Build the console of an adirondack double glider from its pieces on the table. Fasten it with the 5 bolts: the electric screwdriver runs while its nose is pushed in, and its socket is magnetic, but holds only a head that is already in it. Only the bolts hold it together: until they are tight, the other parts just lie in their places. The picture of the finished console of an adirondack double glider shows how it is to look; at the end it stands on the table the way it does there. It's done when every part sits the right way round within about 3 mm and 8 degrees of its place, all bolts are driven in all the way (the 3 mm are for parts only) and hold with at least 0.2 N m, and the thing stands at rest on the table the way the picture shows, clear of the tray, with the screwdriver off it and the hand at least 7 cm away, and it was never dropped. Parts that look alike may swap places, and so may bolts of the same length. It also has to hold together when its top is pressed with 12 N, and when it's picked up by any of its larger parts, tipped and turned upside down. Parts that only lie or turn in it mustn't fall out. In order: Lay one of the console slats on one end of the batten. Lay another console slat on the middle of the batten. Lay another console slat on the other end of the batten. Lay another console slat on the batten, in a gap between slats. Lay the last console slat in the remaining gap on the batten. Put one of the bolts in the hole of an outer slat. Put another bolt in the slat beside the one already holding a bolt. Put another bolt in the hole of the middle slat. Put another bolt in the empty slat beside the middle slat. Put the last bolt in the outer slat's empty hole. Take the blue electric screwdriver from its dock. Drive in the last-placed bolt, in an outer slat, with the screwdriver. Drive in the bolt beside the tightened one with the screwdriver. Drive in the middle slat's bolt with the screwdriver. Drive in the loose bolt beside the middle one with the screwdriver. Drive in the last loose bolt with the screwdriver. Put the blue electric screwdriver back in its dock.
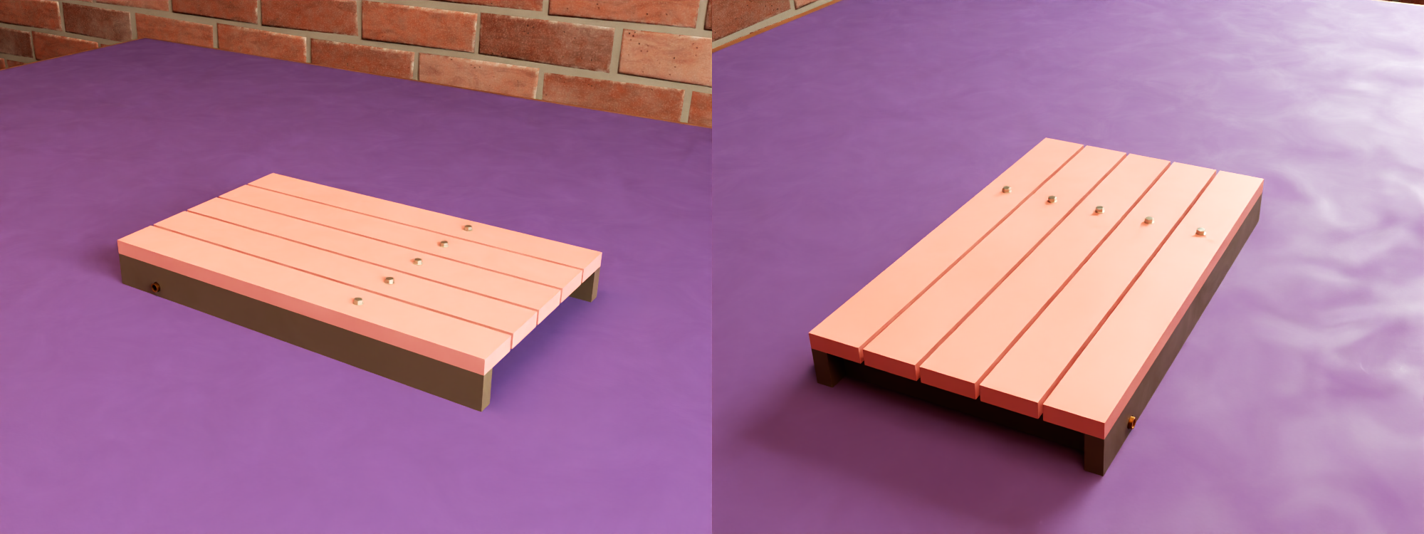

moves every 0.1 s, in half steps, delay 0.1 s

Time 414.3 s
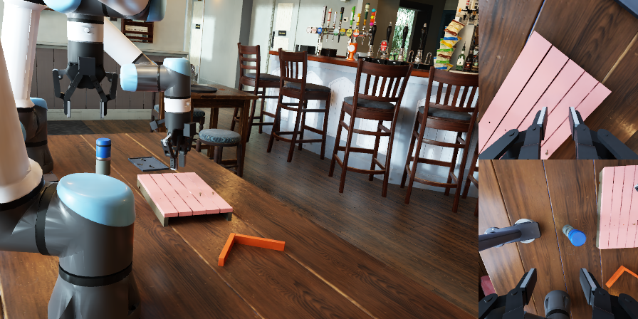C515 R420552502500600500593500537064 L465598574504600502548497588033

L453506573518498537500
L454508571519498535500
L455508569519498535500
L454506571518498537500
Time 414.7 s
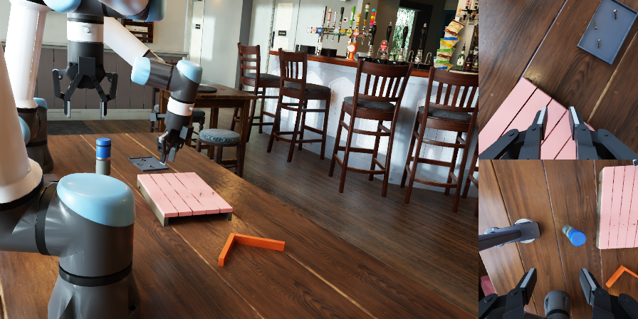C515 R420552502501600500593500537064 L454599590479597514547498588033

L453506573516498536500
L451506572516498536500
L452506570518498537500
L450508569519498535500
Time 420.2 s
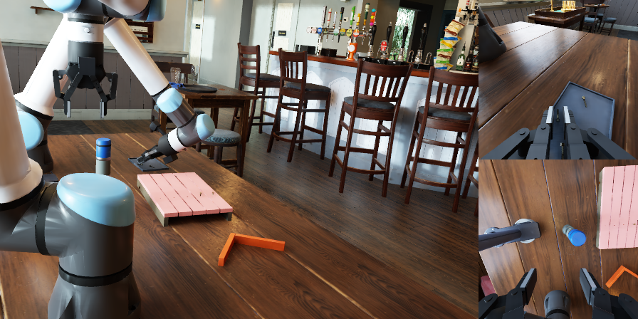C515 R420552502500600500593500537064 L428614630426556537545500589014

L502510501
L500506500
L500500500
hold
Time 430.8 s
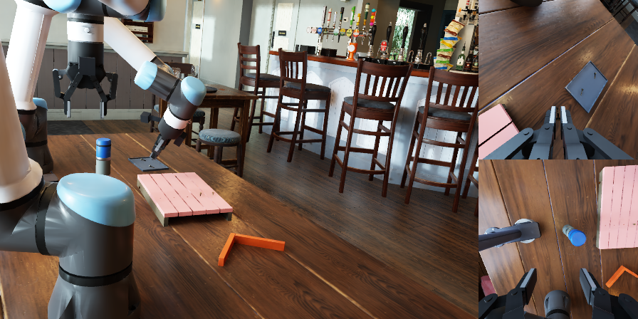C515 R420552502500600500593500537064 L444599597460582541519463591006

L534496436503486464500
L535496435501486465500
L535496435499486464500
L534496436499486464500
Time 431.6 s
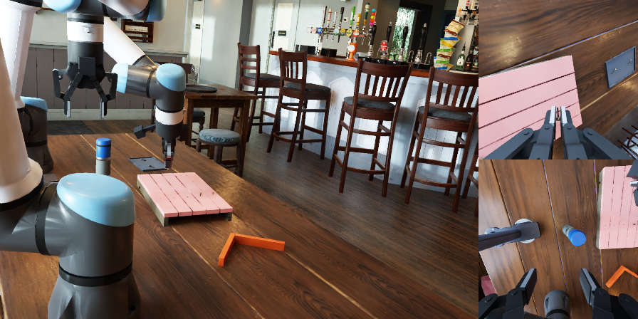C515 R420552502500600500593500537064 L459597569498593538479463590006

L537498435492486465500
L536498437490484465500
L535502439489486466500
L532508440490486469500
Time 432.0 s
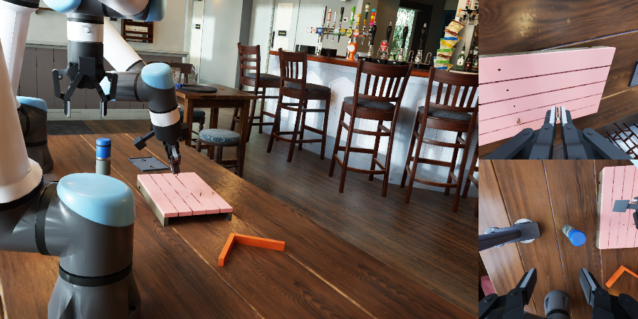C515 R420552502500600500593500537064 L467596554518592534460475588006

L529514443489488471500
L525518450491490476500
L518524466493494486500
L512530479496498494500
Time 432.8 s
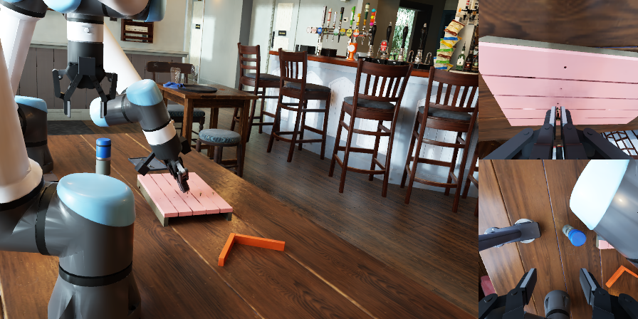C515 R420552502501600500593500537064 L475604539536589529448494585006

L500500500
hold
hold
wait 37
L500502504501500498500
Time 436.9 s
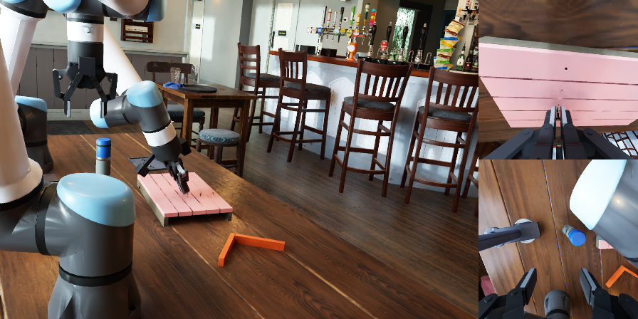C515 R420552502500600500593500537064 L475604539536589529448494585006

L500506504
L500508504
L499508502
L500508500
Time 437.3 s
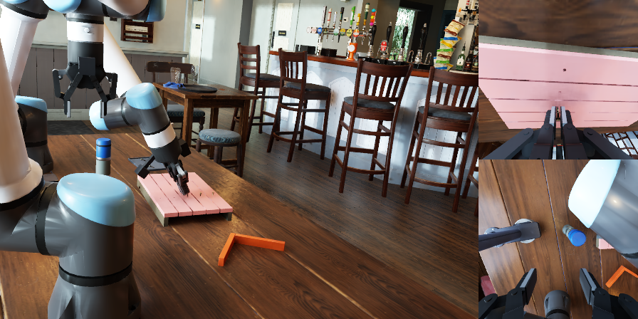C515 R420552502500600500593500537064 L475605540536589529448494585006

L501508498
L500500500
hold
hold
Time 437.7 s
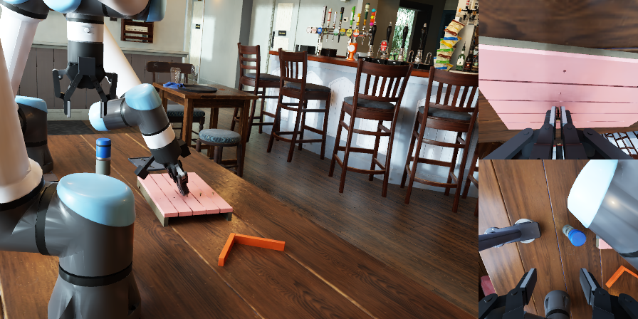C515 R420552502500600500593500537064 L475605540537588529448494585006

hold
hold
hold
hold
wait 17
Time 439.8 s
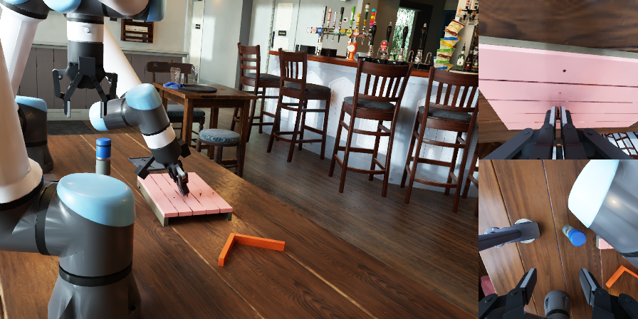C515 R420552502500600500593500537064 L475606540536589529448494585006

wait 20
L500496500
L500494500
L500496500495500497500
L500498500492500494500
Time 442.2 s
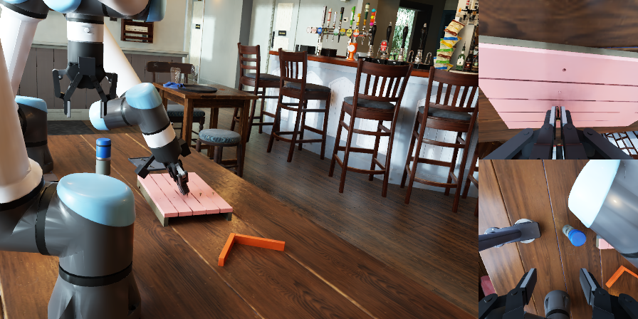C515 R420552502500600500593500537064 L475605540536589529448494585006

hold
L500500500498500499500
hold
hold
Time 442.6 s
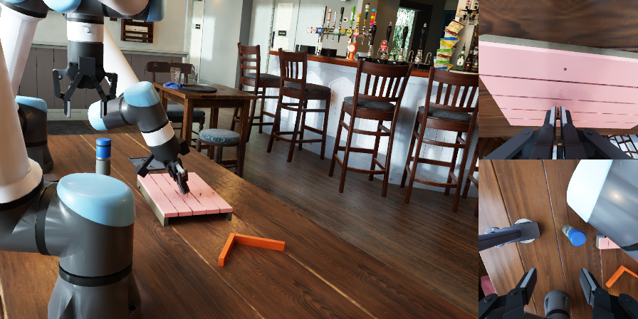C515 R420552502500600500593500537064 L475605540539589525448499585006

hold
hold
hold
hold
hold
hold
hold
hold
hold
hold
hold
hold
hold
hold
hold
hold
hold
hold
hold
hold
hold
hold
hold
hold
hold
hold
hold
hold
hold
hold
hold
hold
hold
hold
hold
hold
hold
hold
hold
L501502498
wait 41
L498504499
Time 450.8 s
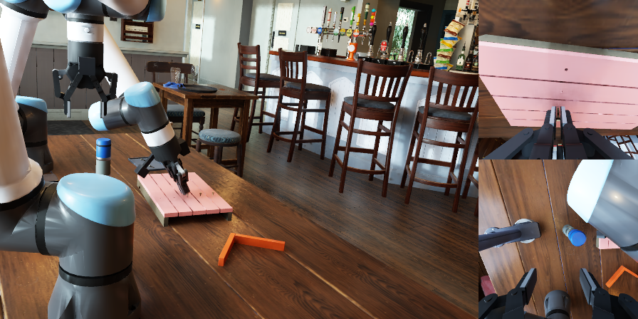C515 R420552502500600500593500537064 L475605540539589525448499585006

L497506501
L499506502
L500502500
hold
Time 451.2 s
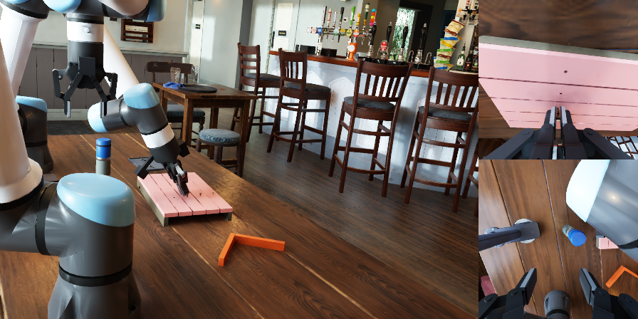C515 R420552502500600500593500537064 L475606540539589525448499585006

hold
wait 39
L500502500
hold
hold
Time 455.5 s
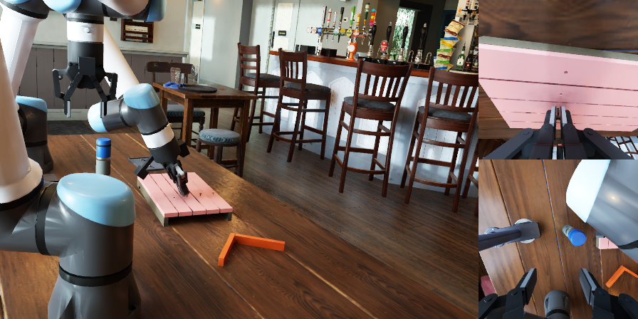C515 R420552502500600500593500537064 L474606540539589525448499585006

hold
L502502501
hold
hold
hold
L500500500
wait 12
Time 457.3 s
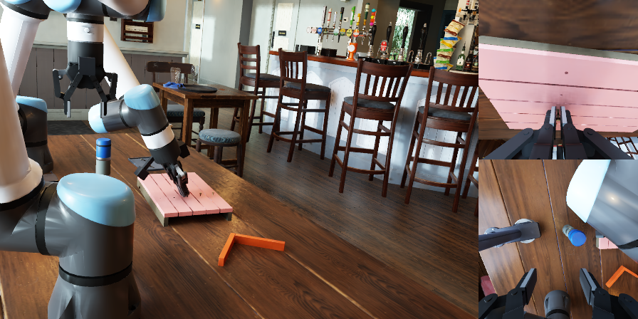C515 R420552502500600500593500537064 L475606540539589525448499585006

hold
hold
hold
hold
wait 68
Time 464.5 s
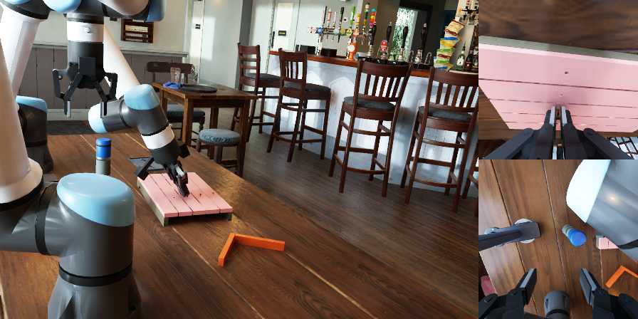C515 R420552502500600500593500537064 L475606540539589525448499585006

hold
hold
hold
hold
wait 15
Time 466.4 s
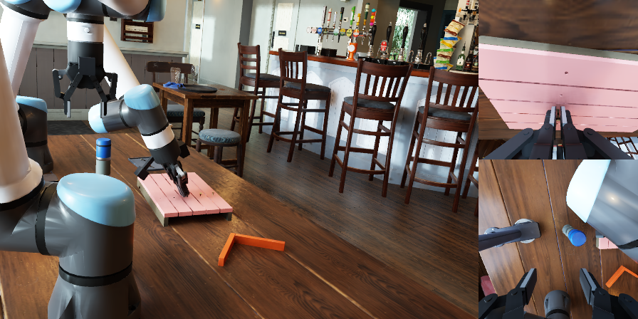C515 R420552502500600500593500537064 L475606540539589525448499585006

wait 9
L500500500500500500514
L500500500500500500508
hold
hold
L499486502
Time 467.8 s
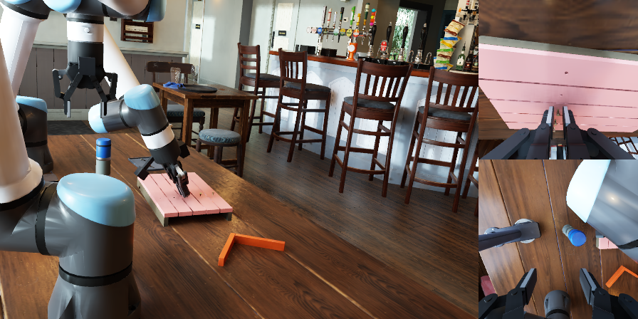C515 R420552502500600500593500537064 L475606540539589525448499585015

L499462506
L499444517495496496500
L499442535490488493500
L498448547485480491500
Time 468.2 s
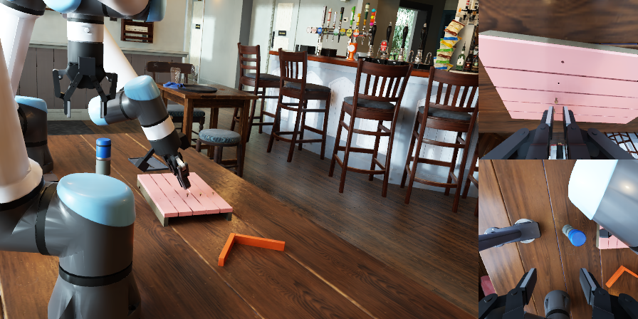C515 R420552502500600500593500537064 L475599542540588525447500585014

L499454555480476486500
L497458558478474485518
L496462560478474485500
L496460560475474486500
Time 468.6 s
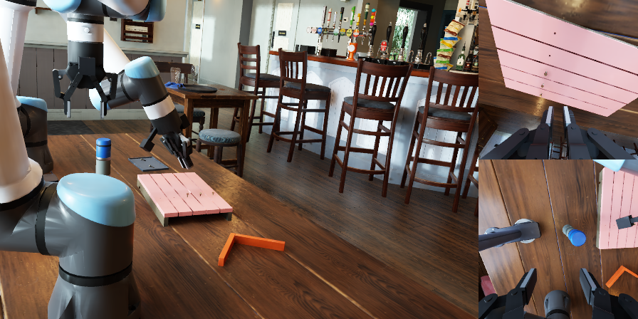C515 R420552502500600500593500537064 L474589553544588519434517573014

L497460563475474486500
L497462565477474487500
L497466565476474489500
L496466566475474488500
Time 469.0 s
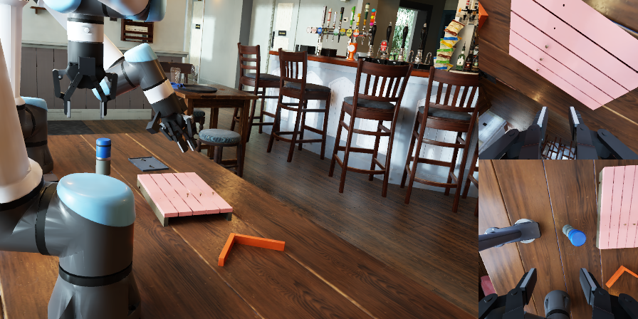C515 R420552502500600500593500537064 L473581566550586512424536555032

L493470563474476490500
L490472564474476490500
L487476567474476490500
L483478569473476492500
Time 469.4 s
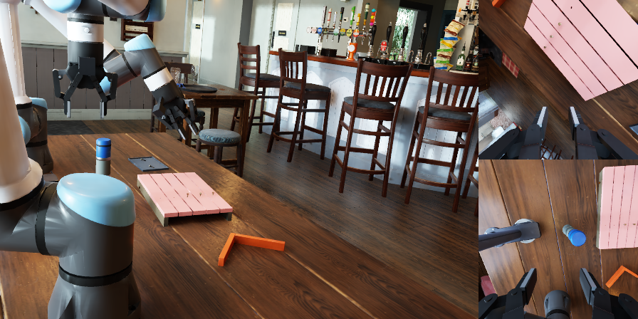C515 R420552502500600500593500537064 L472574581555583505420552531032

L481482570472476494500
L476488571472474494500
L473496569472476494500
L472502566472476494500
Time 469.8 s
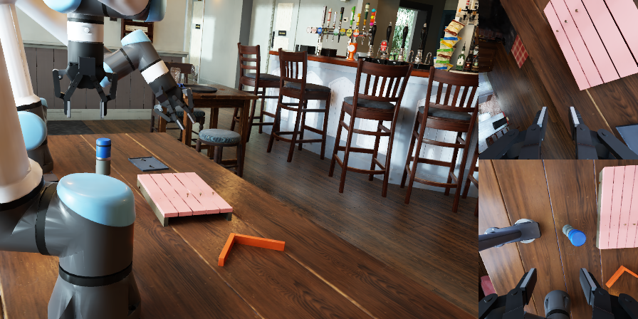C515 R420552502500600500593500537064 L468570596560580498420560504032

L468506564470476493500
L463514560469478495500
L462520557470478497500
L461526555470478497500
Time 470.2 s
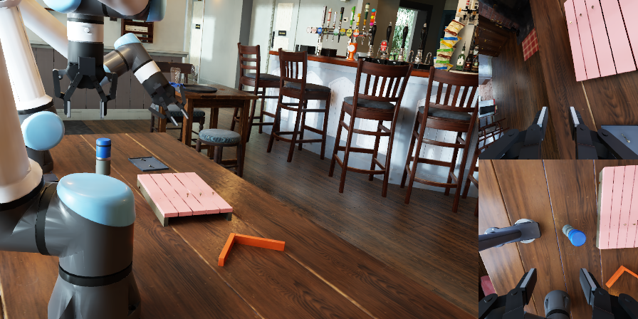C515 R420552502500600500593500537064 L461571610565576491425562476032

L459528551470480497500
L455532550469480496500
L453536544468480498500
L454540543467480500500
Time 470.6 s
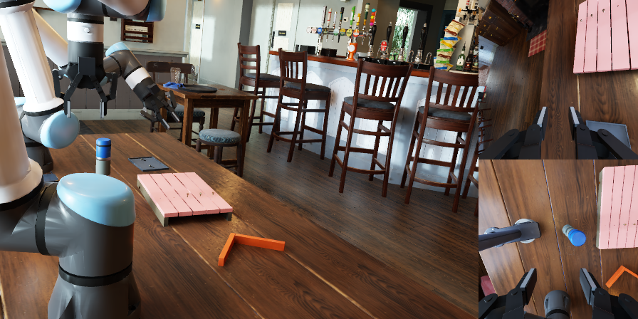C515 R420552502500600500593500537064 L451577621569571485432555451032

L455540541469480501500
L456542539469480501500
L456540537469482501500
L454544538466482502500
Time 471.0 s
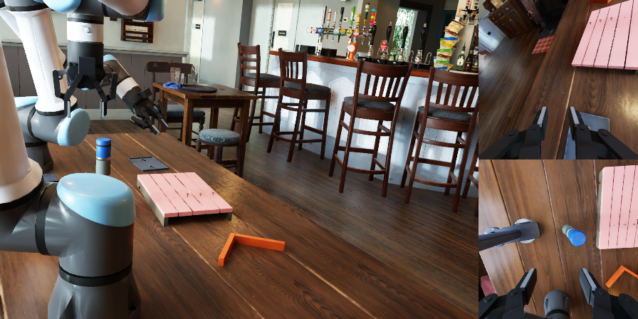C515 R420552502501600500593500537064 L442586630572566478442541429032

L455546541465484504500
L458546538467484505500
L459546536467484505500
L461546532469486505500
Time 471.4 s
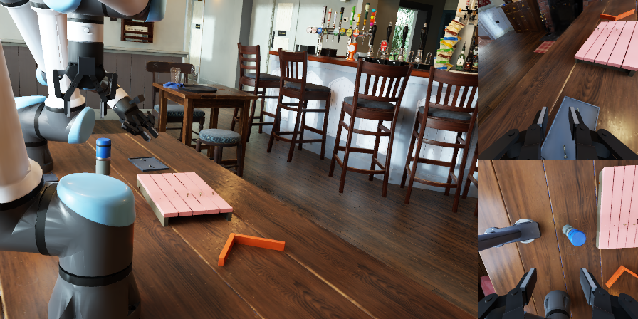C515 R420552502501600500593499537064 L432595639575560472452520415032

L467546529474490503500
L472544522483492503500
L480540515492496503500
L490532508
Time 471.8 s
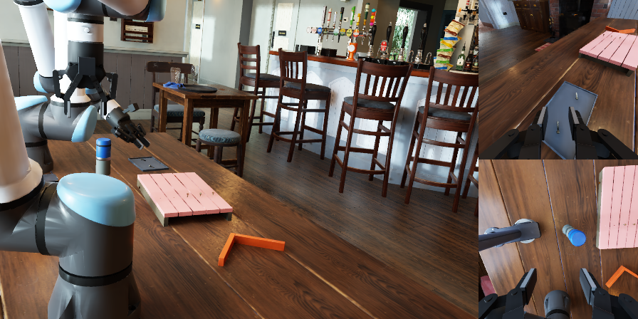C515 R420552502501600500593500537064 L424605645576555467459501409032

L495524502
L498514499
L500506500
hold
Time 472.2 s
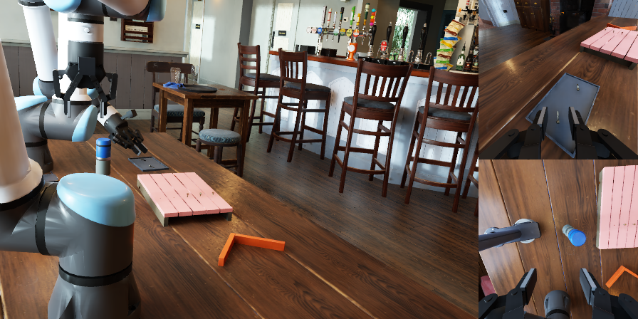C515 R420552502500600500593500537064 L423610646576556467460500409032

hold
hold
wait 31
L500500500500500500481
L500502500500496500500
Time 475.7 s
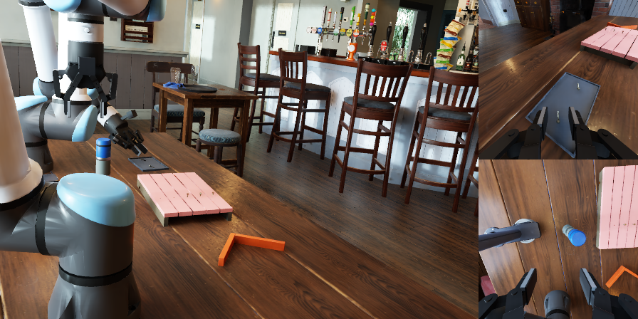C515 R420552502500600500593500537064 L423611646576556467460501409032

L500506500498492499500
L501508498498492499500
L503508499500492500500
L502508501
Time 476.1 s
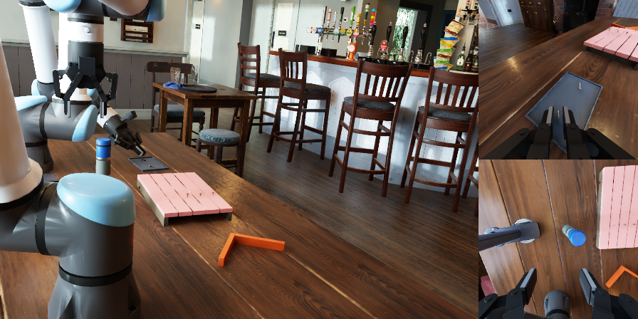C515 R420552502500600500593500537064 L423612646578556470464500407013

L500510500
L501512498500498500500
L501512498
L500510500
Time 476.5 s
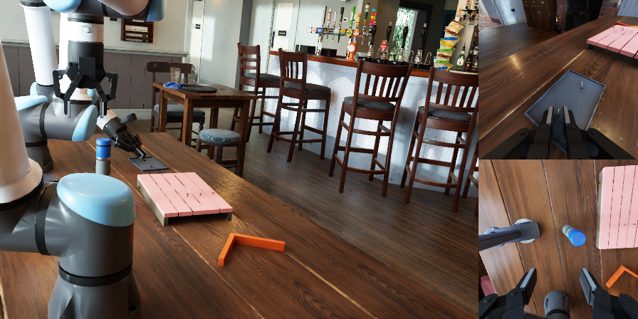C515 R420552502500600500593500537064 L423614646578556472466500406013

L499510502
hold
L500500500
hold
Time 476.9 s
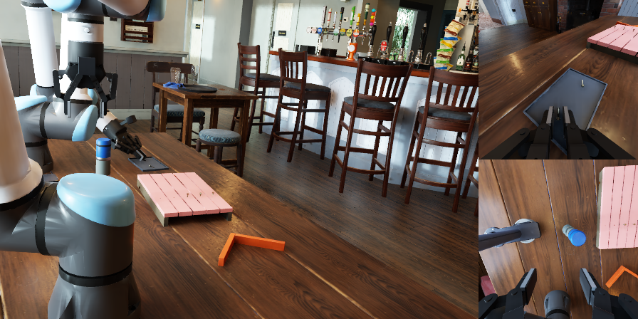C515 R420552502500600500593500537064 L423615646578555472466500406013

hold
hold
hold
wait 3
L502502501500500500493
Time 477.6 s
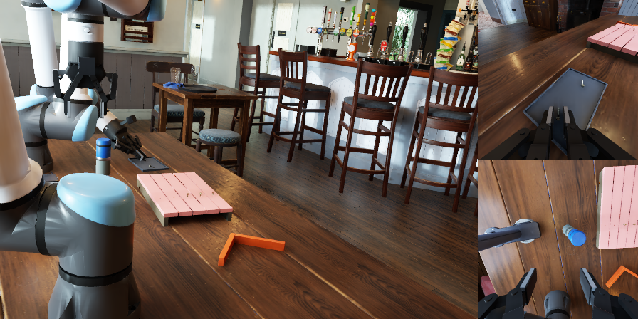C515 R420552502500600500593500537064 L423615646578556472466500406013

L502502501500500500493
L500502500500500500493
hold
hold
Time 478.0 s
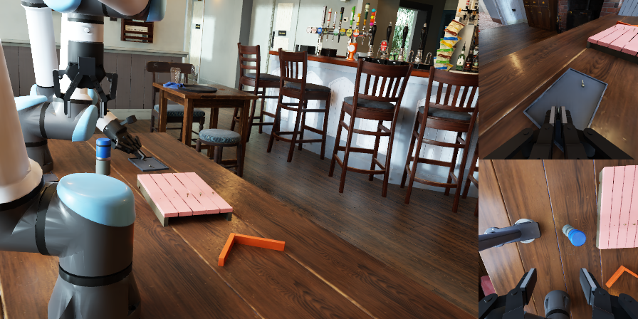C515 R420552502500600500593500537064 L423615646578556472466500406006

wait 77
L501494498
L504472495
L513448486503500503500
L529436471508502510500
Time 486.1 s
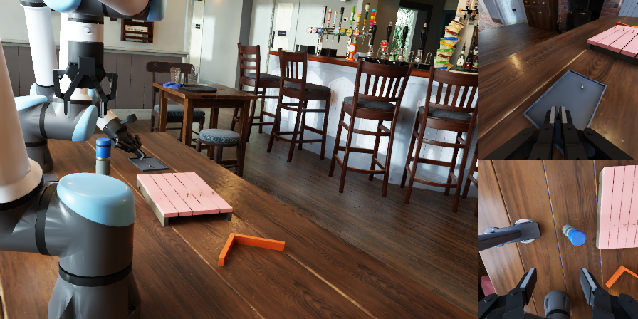C515 R420552502500600500593500537064 L424613645578556472466500406006

L544436458512502517500
L554442450517502521500
L559452444518502524500
L564460439518502524500
